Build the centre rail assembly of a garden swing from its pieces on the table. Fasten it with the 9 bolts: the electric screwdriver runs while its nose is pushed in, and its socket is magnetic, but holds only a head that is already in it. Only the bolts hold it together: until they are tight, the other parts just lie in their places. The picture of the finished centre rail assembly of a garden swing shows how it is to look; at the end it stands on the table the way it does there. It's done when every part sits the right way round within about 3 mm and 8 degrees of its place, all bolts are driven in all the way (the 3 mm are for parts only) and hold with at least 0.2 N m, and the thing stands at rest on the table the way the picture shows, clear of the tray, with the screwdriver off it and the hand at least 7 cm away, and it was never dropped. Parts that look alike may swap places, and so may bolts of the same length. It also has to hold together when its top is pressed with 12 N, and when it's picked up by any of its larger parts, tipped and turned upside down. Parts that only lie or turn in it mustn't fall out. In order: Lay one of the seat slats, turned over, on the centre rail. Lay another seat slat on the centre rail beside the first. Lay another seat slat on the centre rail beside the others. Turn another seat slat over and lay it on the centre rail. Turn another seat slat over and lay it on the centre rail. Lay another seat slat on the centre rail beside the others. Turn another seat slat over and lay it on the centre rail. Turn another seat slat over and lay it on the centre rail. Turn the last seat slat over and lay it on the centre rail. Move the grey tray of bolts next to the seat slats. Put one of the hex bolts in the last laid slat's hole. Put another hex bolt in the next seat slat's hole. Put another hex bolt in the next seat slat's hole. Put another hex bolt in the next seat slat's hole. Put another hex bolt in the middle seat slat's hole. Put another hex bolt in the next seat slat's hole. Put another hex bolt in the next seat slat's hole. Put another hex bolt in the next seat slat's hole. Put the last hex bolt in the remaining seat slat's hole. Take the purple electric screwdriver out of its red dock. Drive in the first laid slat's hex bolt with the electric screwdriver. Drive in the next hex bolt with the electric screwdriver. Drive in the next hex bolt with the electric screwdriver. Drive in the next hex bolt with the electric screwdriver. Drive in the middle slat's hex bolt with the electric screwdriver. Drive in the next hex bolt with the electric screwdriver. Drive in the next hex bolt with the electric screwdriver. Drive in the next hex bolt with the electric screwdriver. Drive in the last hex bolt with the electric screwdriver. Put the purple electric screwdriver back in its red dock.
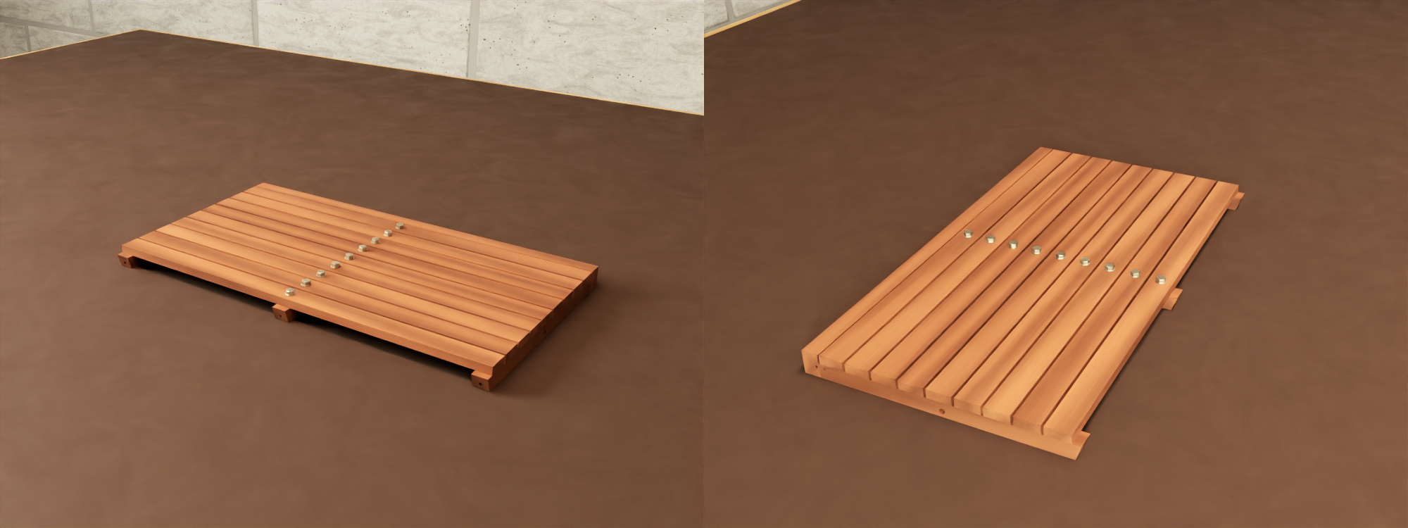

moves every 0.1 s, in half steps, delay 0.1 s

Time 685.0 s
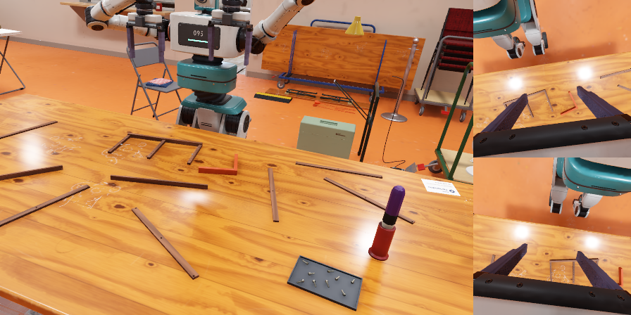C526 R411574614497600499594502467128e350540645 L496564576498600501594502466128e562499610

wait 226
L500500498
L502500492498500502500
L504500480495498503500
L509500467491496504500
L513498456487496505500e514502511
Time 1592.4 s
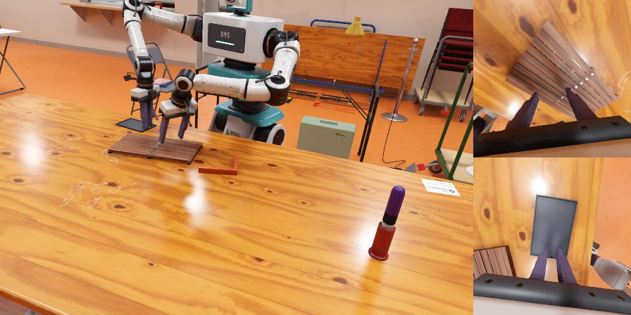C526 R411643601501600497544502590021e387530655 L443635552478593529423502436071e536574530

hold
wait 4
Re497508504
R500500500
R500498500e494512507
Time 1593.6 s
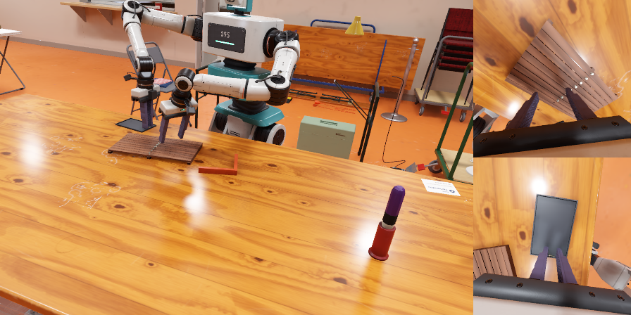C526 R411643601501600497544502590021e385533657 L443635552478593529423502436071e536574530

hold
hold
hold
R502500500500500500496
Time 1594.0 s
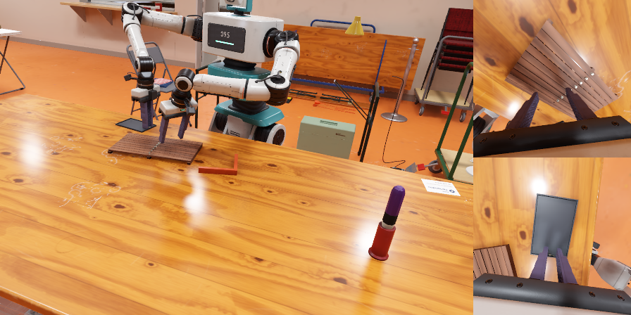C526 R411643601500600497544502590021e385534657 L443635552478593529423502436071e536574530

hold
hold
hold
R502500500500500498496
hold
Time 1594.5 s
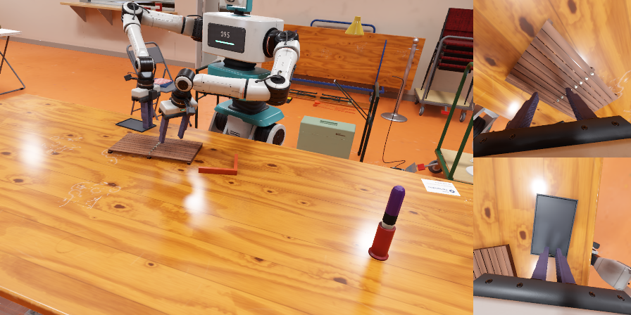C526 R411643601500600498544502590016e385534657 L443635552478593529423502436071e536574530

hold
hold
R500500500500500500496
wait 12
R498500502
R495500505e495512513
R490500508
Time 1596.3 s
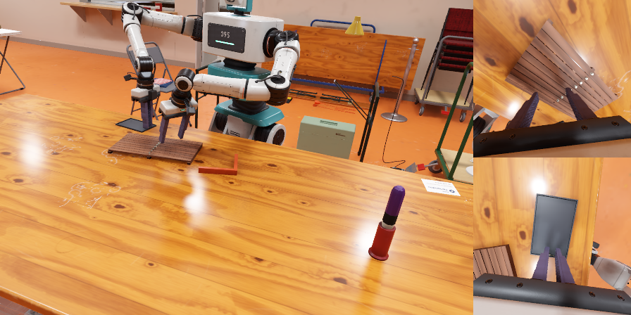C526 R411643601501600498544502590015e385535657 L443635552478593529423502436071e536574530

R491502512500500500497e491516525
R489500514
R502500498e501496496
L500500500
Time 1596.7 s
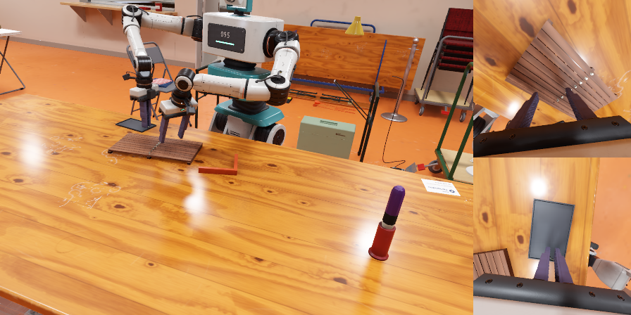C526 R409643604500600498544502590012e383538662 L443635552478593529423502436071e536574530

R501498494500500500497
hold
R500500500
hold
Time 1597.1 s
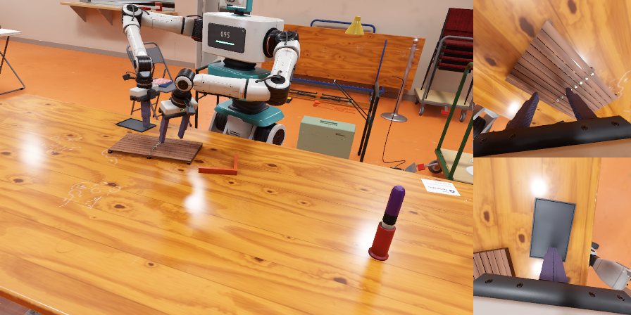C526 R410643602501600498544502590000e384537660 L443635552478593529423502436071e536574530

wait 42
R500500500500500500508
R500494500
R502486500500500500507e498502508
R507478497
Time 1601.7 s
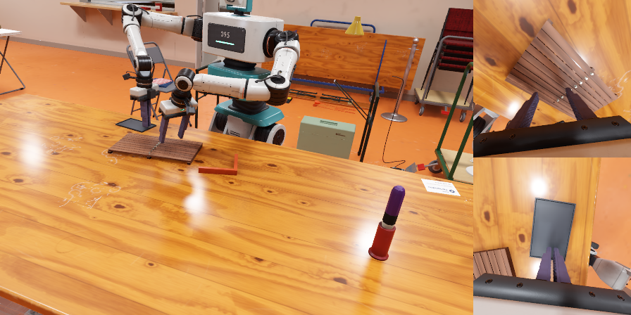C526 R410642602501600498544502590006e384537660 L443635552478593529423502436071e536574530

R511474494500500500503
R519472488
R528474485500500500506
R525480489
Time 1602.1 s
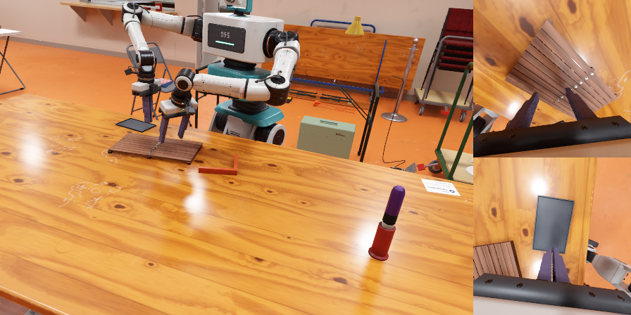C526 R413636600500600497544502590007e384535660 L443635552478593529423502436071e536574530

R518486492
R509492494
hold
hold
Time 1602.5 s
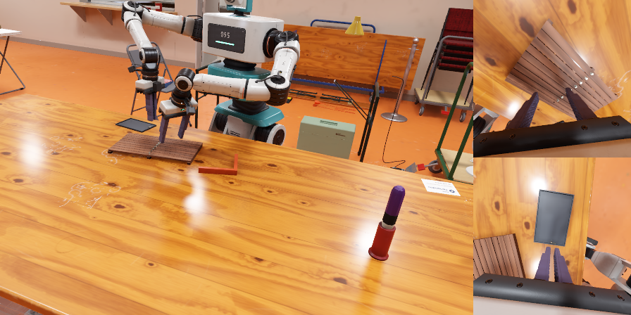C526 R417634599500600497544502590010e385533658 L443635552478593529423502436071e536574530

hold
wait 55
R500502500500502500500
R498504500500510500500
R496506499498516500503
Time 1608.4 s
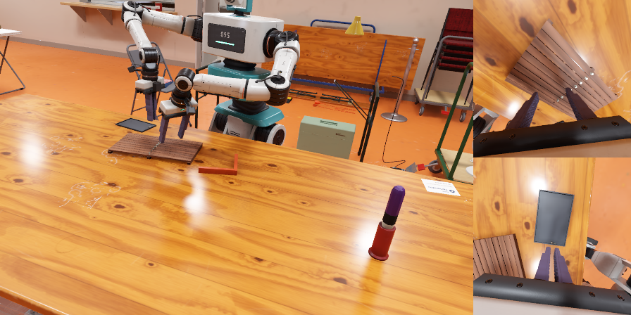C526 R417634599501600497545502589010e385533658 L443635552478593529423502436071e536574530

R496506499498522500500
R496508499498526498497
R495508497498530498500
R492508498498530498500
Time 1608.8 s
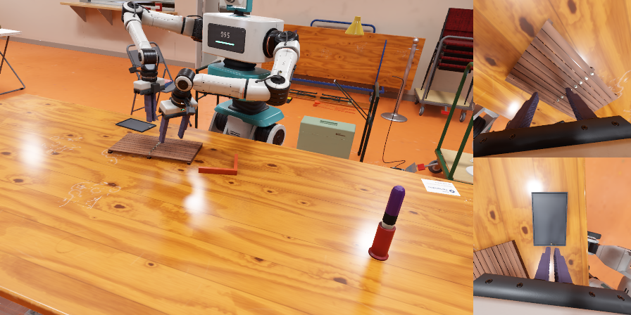C526 R416635598501600496559503581010e384534659 L443635552478593529423502436071e536574530

R494508499498530498500
R496508499498528498497
R496506499498522500500
R507506497498514498500e515456477
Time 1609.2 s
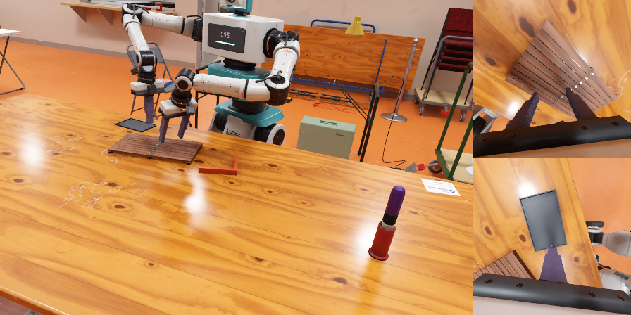C526 R415637598502600495576502565000e384536660 L443635552478593529423502436071e536574530

R504504499500512498500e542398445
R494500499500512500500e548402447
R490498500500510500500e536440467
R494500501500506500500
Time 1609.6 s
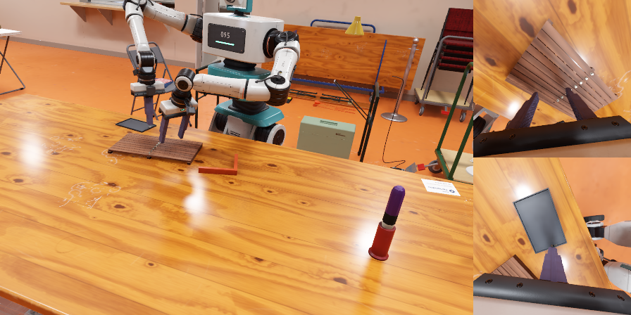C526 R415638597502600494582502558000e391521651 L443635552478593529423502436071e536574530

hold
hold
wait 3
R500502500
R500508500e506498493
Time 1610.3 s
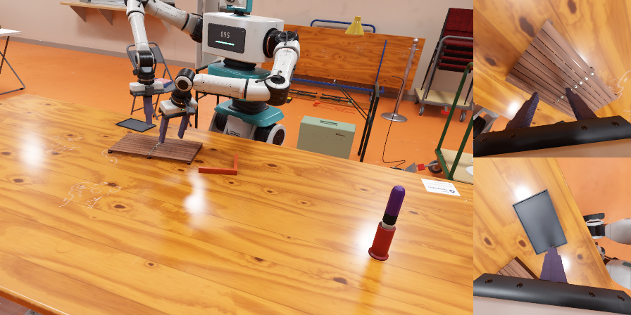C526 R414638597502600494584502555000e393518650 L443635552478593529423502436071e536574530

R500512500
R500512500
R500512502
R500510500
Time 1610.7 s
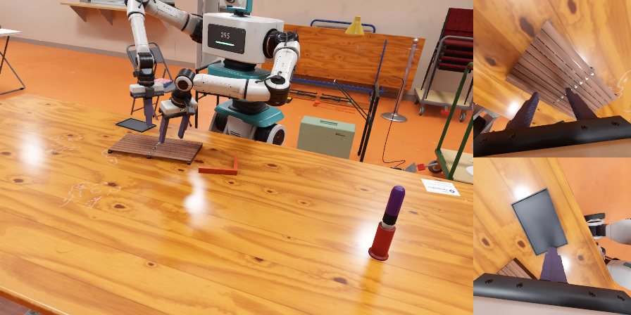C526 R414640597502600494584502555000e393518648 L443635552478593529423502436071e536574530

R500506498
R500504500
R500504500
hold
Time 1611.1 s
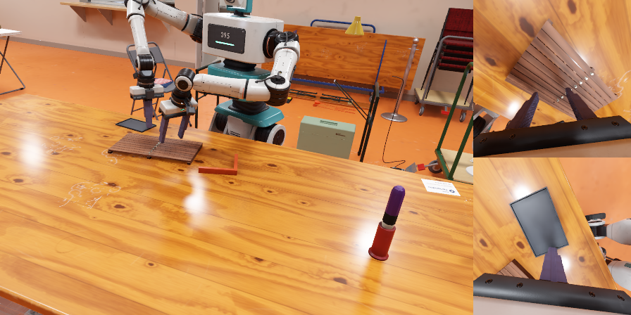C526 R414642597502600494584502555000e393519647 L443635552478593529423502436071e536574530

hold
hold
hold
hold
hold
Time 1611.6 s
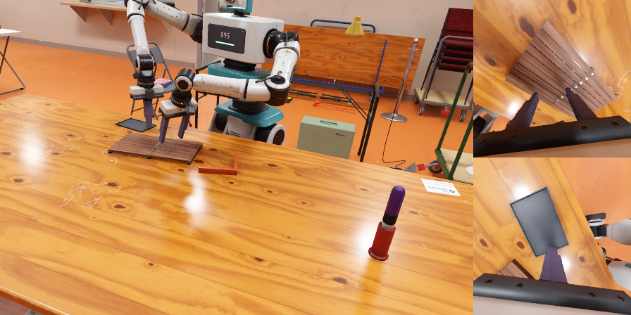C526 R414642597502600494584502555000e393519647 L443635552478593529423502436071e536574530

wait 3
R499502504
R497502505
R496502509
R496502511
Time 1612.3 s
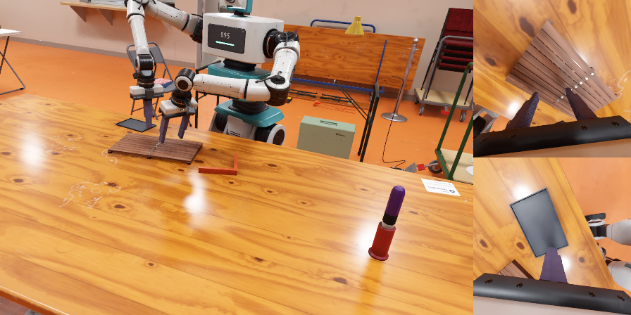C526 R414642598502600494584502555000e393519648 L443635552478593529423502436071e536574530

R494502509e489508514
R494502509
R494504509
R494504509
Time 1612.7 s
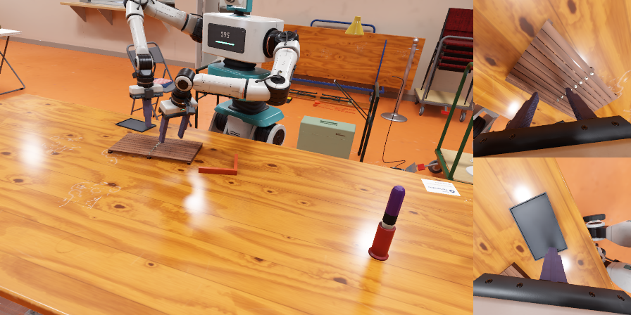C526 R413642600502600494584502555000e392520650 L443635552478593529423502436071e536574530

R494502509
R496502511e493506515
R496502511
R496502509
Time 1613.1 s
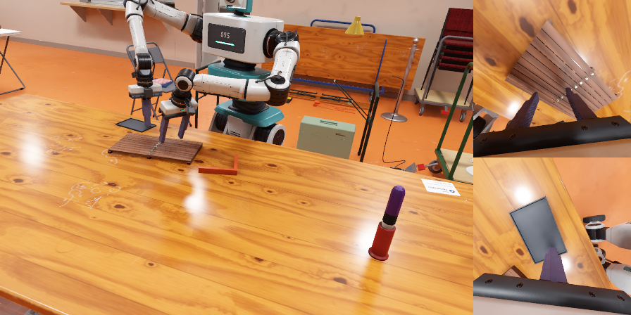C526 R412642602502600494584502555000e391520653 L443635552478593529423502436071e536574530

R494504509 L500500500
R494502511e493506513
R494504509
R497502505
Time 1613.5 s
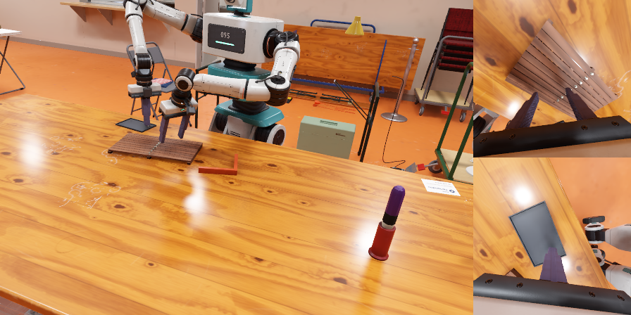C526 R410642604502600494584502555000e389521655 L443635552478593529423502436071e536574530

R500500502e496504507
R500496500
R500486500e495502515
R500480500500498500500e492504521
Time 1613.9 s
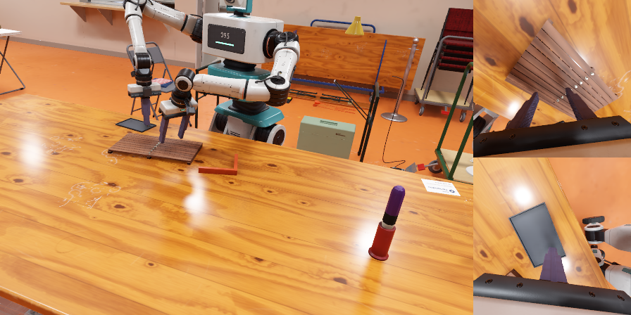C526 R410641604502600494584502555000e389522657 L443635552478593529423502436071e536575530

R502486500500490500500e490512518
R504494501500480500500e489520516
R504496499500474500500e489526516
R504496499500468500507e489528514
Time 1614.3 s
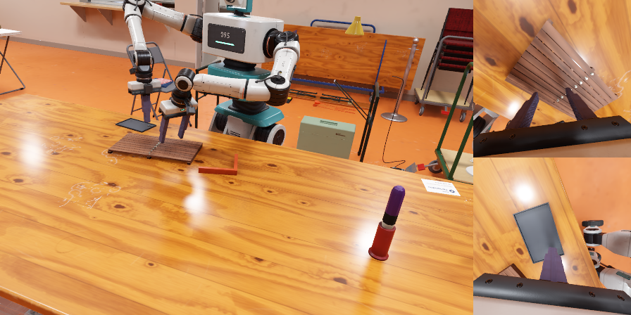C526 R411638605502600494577502563000e386524661 L443635552478593529423502436071e536574530

R506496499500466500500e487532516
R507496497500464500500e487536516
R505496497500464500500e489538514
R504496499500464500508
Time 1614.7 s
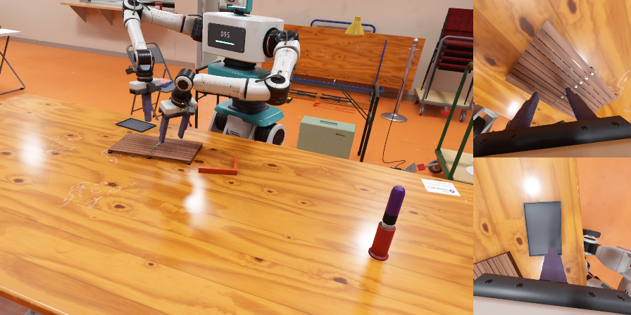C526 R412637604504600495558502582004e384531665 L443635552478593529423502436071e536574530

R504496499500464500500
R506496499500464500503
R506496499500464500500
R506496499500464498500
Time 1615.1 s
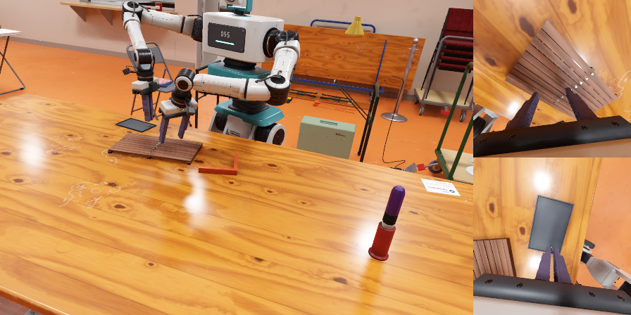C526 R412636604505600496533502595008e383534665 L443635552478593529423502436071e536574530

R506494501500464498500
R506494501500464498500
R504496499498464500500
R504496499498466500503
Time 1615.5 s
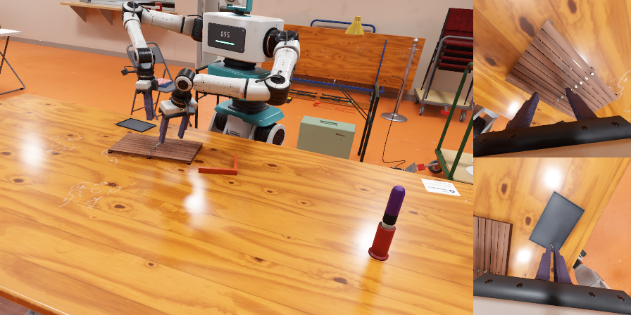C526 R413635604507600498505501600008e383534665 L443635552478593529423502436071e536574530

R504496499500470498500
R504496501500474498500
R504498501500480500500
R502498500500488500500
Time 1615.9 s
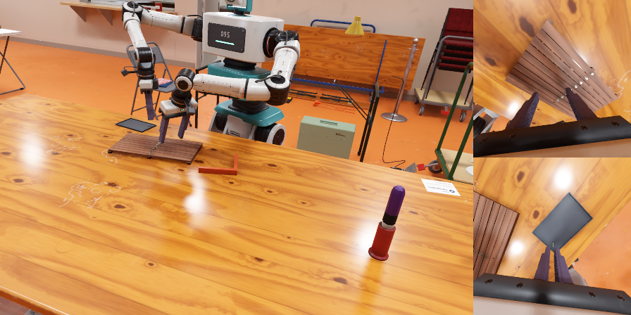C526 R414634604508600500482502598011e383534665 L443635552478593529423502436071e536574530

R502500498
hold
R500500500
hold
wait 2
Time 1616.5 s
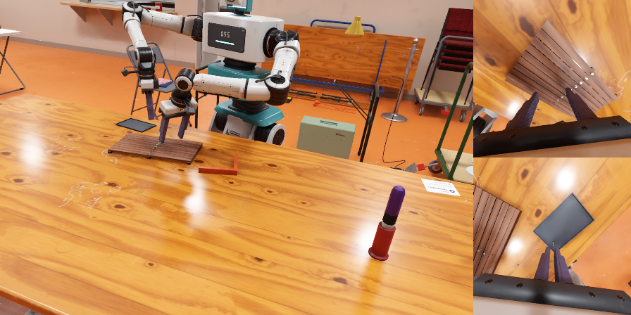C526 R414634604508600500479502598011e383535664 L443635552478593529423502436071e536574530

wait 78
R498502500500498500500
R490512498500490500500
R480522496500482500500
R477526495500478500500
R478524496498480500500
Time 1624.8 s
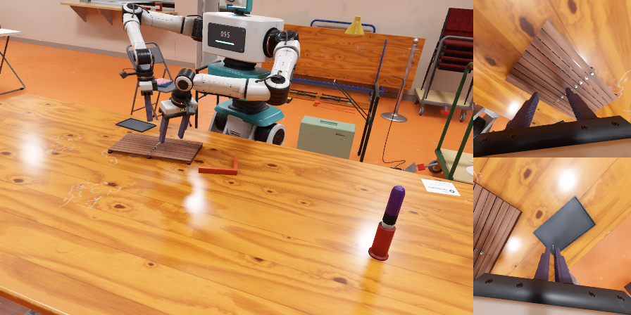C526 R412637604508600501472502596011e383536664 L443635552478593529423502436071e536574530

R486520497498486500500
R492514498
R498510498
R500508498
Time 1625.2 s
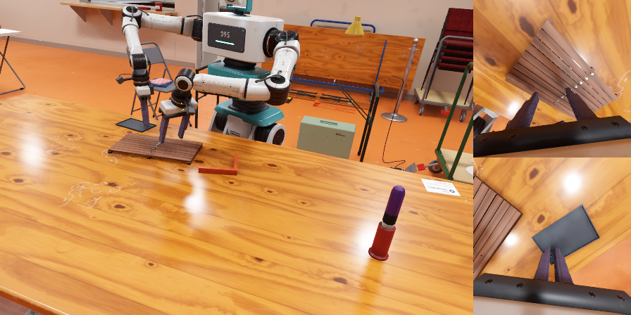C526 R409641603508600501462503592011e383539663 L443635552478593529423502436071e536574530

R500508500
R500508502
R500506500
R500504500
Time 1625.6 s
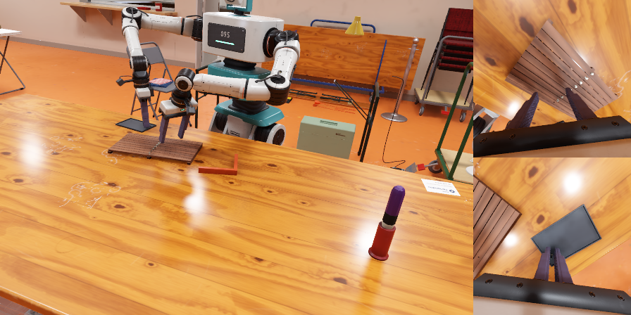C526 R409643603508600501462503592011e383540663 L443635552478593529423502436071e536574530

R500504500
R500504500500498500489
hold
hold
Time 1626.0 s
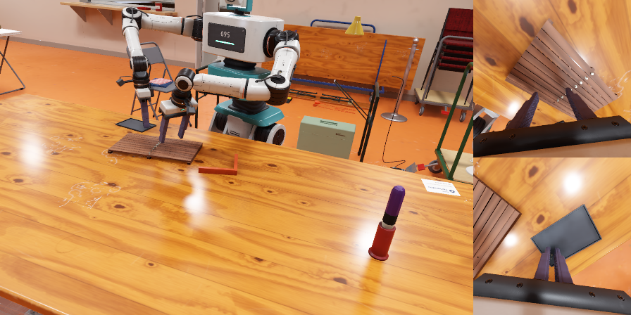C526 R409643603508600501461502592011e383540663 L443635552478593529423502436071e536574530

hold
hold
hold
hold
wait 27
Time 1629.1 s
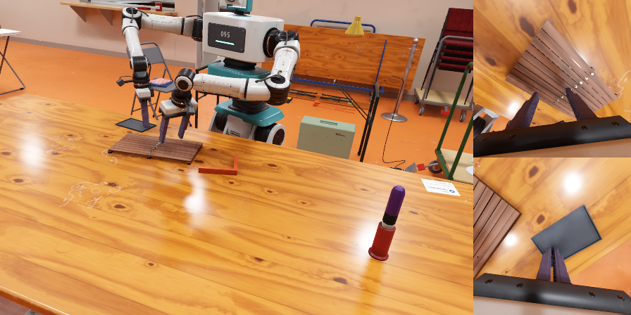C526 R408643603508600501461502592006e383540663 L443635552478593529423502436071e536574530

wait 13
R500498500
R500484500
R500468498498498500500
R505460495496494497500
R508464491493486494500
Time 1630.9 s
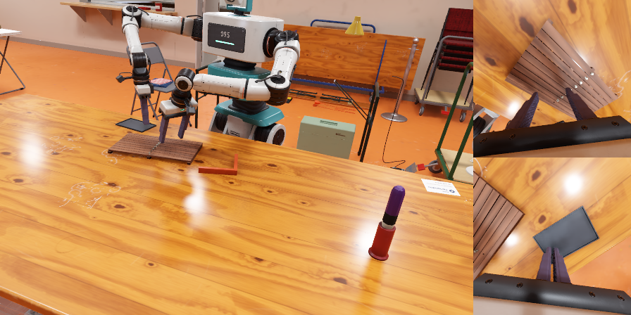C526 R409639603508600500460504592006e383538664 L443635552478593529423502436071e536574530

R509476486488480491500e498492520
R512486480484476489500
R515494479482470490500
R515498477478468489500
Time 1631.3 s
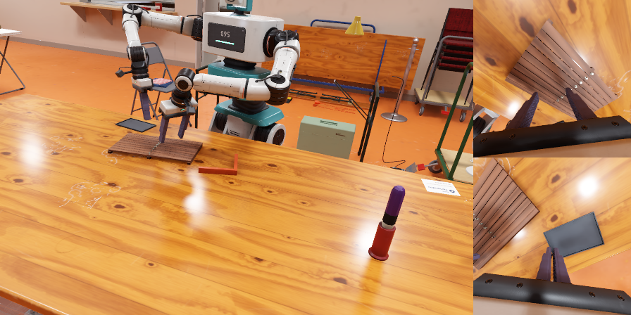C526 R411634599516598492446516583006e382537668 L443635552478593529423502436071e536574530

R515498477475470491500
R515498477475470493500
R517498477475470493500
R515498475475472493500
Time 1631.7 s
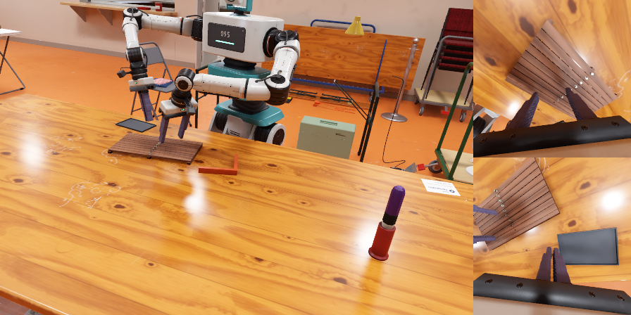C526 R414633593526594479430533563006e381541674 L443635552478593529423502436071e536574530

R513498476475472495500
R513496476474470497500
R515496477472472496500
R515496479472474498500
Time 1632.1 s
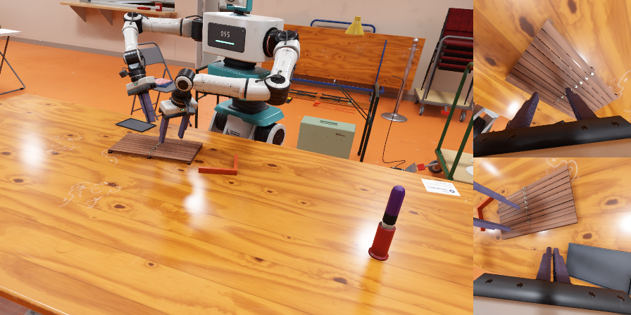C526 R418633588535588468420546538006e381546677 L443635552478593529423502436071e536574530

R515496479470474498500
R515496479469474500500
R515496479469474502500
R517494479469474502500
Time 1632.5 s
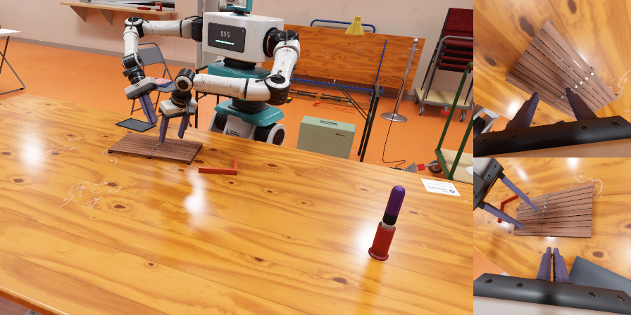C526 R421632582544579457415552510006e381551681 L443635552478593529423502436071e536574530

R515494479469476502500
R513496478469478502500
R513496478467478503500
R515494479466480505500
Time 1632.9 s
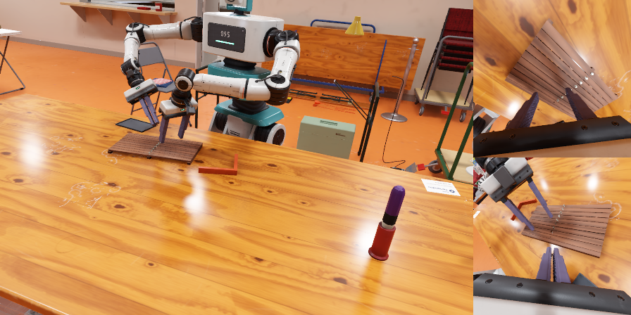C526 R424631577551568448415550482006e381557684 L443635552478593529423502436071e536574530

R515494479466480505500
R514494480466480507500
R515494479464482507500
R515494479464484507500
